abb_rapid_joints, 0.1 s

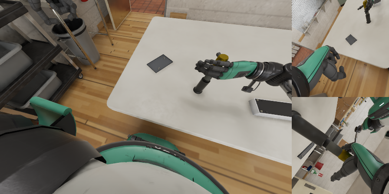R joints 34 50 -30 96 -42 64 7, 516 -111 176, 64 77 -6, -77 63 -4, 96, tips 15 -12 123, 21 106 124, 4 106 125, -12 107 121, -28 104 102. L joints 115 99 -79 108 -66 82 153, 405 410 316, 0 0 -100, -76 65 0, 16, tips 17 -25 106, 17 -68 108, 6 -43 74, -10 -41 66, -21 -40 59. Torso joints 213. Base. Head 19 54. Camera 135 23 481, 42 19 -89, 32 -95 -5
T_ROB_R: MoveAbsJ [34.3,50.5,-30.4,96.3,-41.6,64.1,6.9], vmax, fine, tool0;
T_ROB_R: g_MoveTo 96.0;
T_ROB_R: Set_thumb [14.7,-12.4,122.8];
T_ROB_R: Set_index [21.1,106.0,124.0];
T_ROB_R: Set_middle [3.9,106.0,125.4];
T_ROB_R: Set_ring [-12.2,107.0,121.4];
T_ROB_R: Set_little [-28.2,104.2,102.3];
T_ROB_L: MoveAbsJ [114.6,98.9,-79.3,108.3,-66.3,82.2,153.3], vmax, fine, tool0;
T_ROB_L: g_MoveTo 15.5;
T_ROB_L: Set_thumb [17.0,-25.2,106.1];
T_ROB_L: Set_index [17.0,-68.2,108.0];
T_ROB_L: Set_middle [6.3,-43.3,74.3];
T_ROB_L: Set_ring [-9.8,-40.6,65.9];
T_ROB_L: Set_little [-20.9,-39.6,59.4];
Set_torso [212.7];
Set_base [0.0,0.0,0.0];
Set_head [18.6,53.9];

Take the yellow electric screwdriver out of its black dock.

T_ROB_R: MoveAbsJ [35.4,49.3,-31.2,95.5,-42.4,63.7,7.4], vmax, fine, tool0;
T_ROB_R: Set_thumb [14.7,-12.5,122.8];
T_ROB_R: Set_index [21.3,105.4,123.9];
T_ROB_R: Set_middle [4.2,106.3,125.9];
T_ROB_R: Set_ring [-12.1,107.1,121.4];
T_ROB_R: Set_little [-28.6,104.4,102.0];
T_ROB_L: Set_thumb [16.9,-25.0,106.1];
T_ROB_L: Set_index [16.7,-68.2,107.9];
T_ROB_L: Set_middle [6.3,-43.3,74.4];
T_ROB_L: Set_little [-20.6,-39.6,59.5];
